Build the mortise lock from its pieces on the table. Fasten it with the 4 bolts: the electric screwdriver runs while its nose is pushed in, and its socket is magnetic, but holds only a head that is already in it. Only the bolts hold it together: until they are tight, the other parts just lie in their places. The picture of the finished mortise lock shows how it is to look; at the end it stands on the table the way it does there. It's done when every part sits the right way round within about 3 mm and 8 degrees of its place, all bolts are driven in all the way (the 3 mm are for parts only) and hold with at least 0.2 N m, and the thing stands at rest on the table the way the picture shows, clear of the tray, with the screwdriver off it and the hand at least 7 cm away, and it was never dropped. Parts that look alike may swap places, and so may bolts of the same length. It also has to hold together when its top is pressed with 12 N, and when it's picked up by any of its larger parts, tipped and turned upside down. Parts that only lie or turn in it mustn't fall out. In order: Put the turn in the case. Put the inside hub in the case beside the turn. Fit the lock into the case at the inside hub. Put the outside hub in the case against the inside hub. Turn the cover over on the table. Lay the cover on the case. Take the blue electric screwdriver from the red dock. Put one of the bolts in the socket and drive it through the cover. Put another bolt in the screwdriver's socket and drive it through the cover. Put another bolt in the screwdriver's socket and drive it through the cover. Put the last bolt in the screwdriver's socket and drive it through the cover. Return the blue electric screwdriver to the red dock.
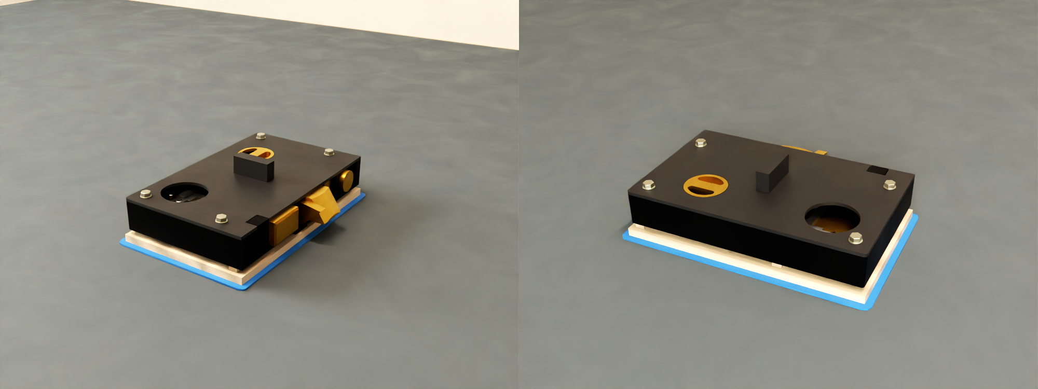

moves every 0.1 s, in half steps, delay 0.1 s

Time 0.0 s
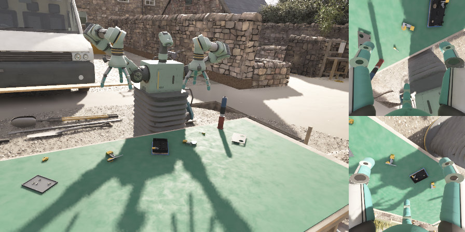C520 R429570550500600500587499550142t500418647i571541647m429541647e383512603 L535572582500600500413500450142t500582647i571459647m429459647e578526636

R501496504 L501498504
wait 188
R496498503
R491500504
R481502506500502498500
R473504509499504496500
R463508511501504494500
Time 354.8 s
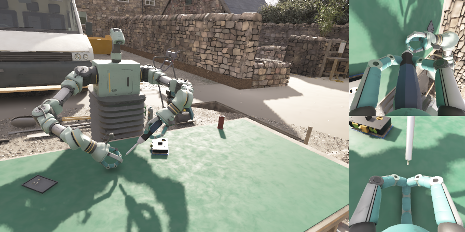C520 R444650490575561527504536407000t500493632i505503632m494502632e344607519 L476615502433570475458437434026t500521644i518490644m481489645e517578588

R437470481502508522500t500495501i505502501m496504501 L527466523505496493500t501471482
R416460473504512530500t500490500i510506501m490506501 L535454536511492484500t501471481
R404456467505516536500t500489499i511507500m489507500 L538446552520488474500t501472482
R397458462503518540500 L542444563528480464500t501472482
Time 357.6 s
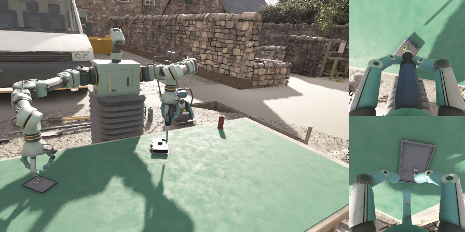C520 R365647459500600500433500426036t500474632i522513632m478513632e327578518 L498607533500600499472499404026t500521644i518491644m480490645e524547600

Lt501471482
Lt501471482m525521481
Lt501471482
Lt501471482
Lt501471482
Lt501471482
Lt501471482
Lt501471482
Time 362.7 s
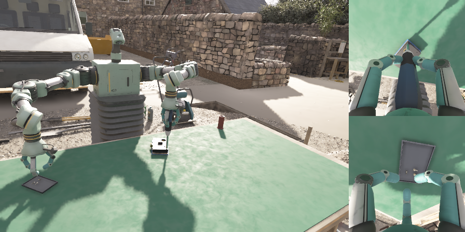C520 R365647459500600500433500426036t500474632i522513632m478513632e327579518 L499615534500600499472500404026t500522644i518492644m480490645e526552600

Lt501470481
Lt501470481
Lt501470481
Lt501470481
Lt501470481
Lt501470481
Lt501470481
Lt501470481
Lt501470481
Lt501470481
Lt501470481
Lt501470481
Lt501470481m524520483
Lt501470481
Lt501470481
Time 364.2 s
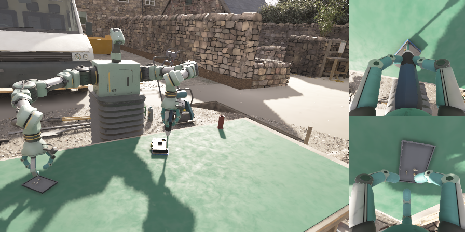C520 R365647459500600500433500426036t500474632i522513632m478513632e327579518 L499615534500600499472500404026t500522644i518492644m480490645e526552600

L501496504t501470481
Lt501470481
L499494504t501470481i474525475
Lt501470481
L498496502t501470481
Lt501470481
L498498502t501470481
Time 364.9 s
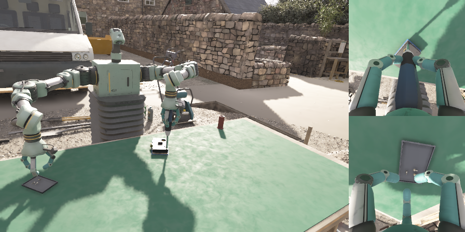C520 R365647459500600500433500426036t500474632i522513632m478513632e327579518 L499615534500600499472500404026t500522644i518492644m480490645e526552600

Lt501470481
Lt501470481
Lt501470481m523521483
Lt501470481
Lt501470481
Lt501470481
Lt501470481
Lt501470481
Lt501470481
Lt501470481
Lt501470481
Lt501470481
Lt501470481
Lt501470481i473525476
Lt501470481
Lt501470481
Lt501470481
Lt501470481
Lt501470481
Lt501470481
Lt501470480
L501500504t501470480
L501504504t501470480
L501508504t501470481
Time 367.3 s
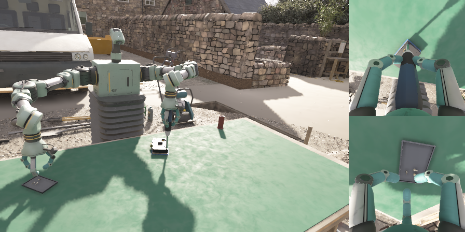C520 R365647459500600500433500426036t500474632i522513632m478513632e327578518 L499615534501600499472500404026t500522644i518492644m480490645e526552600

L500510502t501470481
L500510502t501470481
Lt501470481
Lt501470481
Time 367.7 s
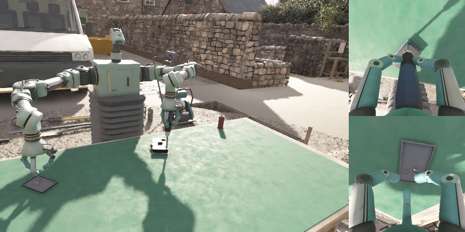C520 R365647459500600500433500426036t500474632i522513632m478513632e327579518 L499616534501600499472499404026t500522644i518492644m480490645e526553600

Lt501470481
L501500504t501470481
L501494504t501470481
L501492504t501470481
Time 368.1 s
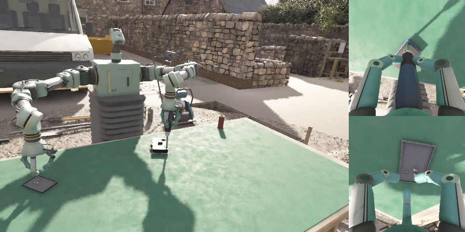C520 R365647459500600500433500426036t500474632i522513632m478513632e327579518 L499616534501600499472500404026t500522644i518492644m480491645e526552600

Lt501470481
Lt501470481
Lt501470481
Lt501470481
Lt501470481
Lt501470481
Lt501470481
Lt501470481
Lt501470481
Lt501470481
Lt501470481
Lt501470481
Lt501470481
Lt501470481
Lt501470481
Lt501470481
Lt501470481
L500502502t501470481
L500508502500500500500t501470481
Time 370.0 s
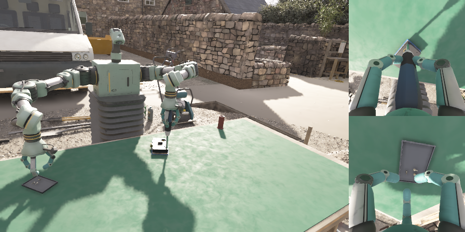C520 R365647459500600500433500426036t500474632i522513632m478513632e327579518 L499615534501600499472500404026t500522644i518492644m480491645e526552600

L500516500502500500500t501470481m522520484
L500520500t501470481
L500524500t501470481
L500528502502500500500t501470481
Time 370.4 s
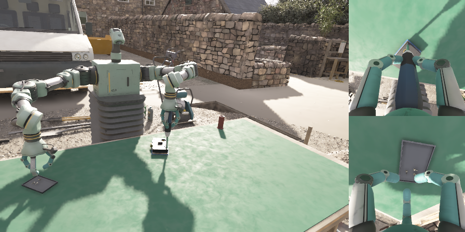C520 R365647459500600500433500426036t500474632i522513632m478513632e327579518 L499617533501600500472500404026t500522644i518492644m480490645e525553599

L500530502t501470481
L500532502t500473485i467517474m536519472
hold
hold
